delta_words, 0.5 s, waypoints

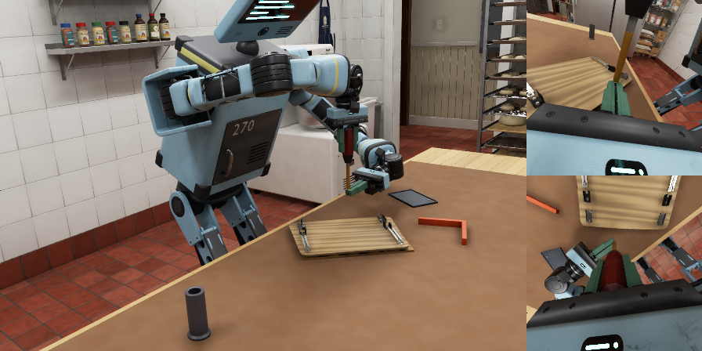R 230 360 1441, 0 100 0, -95 0 -31, 30. L 238 501 1449, -77 16 -62, -63 1 78, 2. Base. Camera 1352, -2 29 96, 100 6 0

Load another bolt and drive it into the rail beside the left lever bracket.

R left 1 ccw 4 tipright 1 close 30 L up 1 tipaway 0 close 2 B500500500
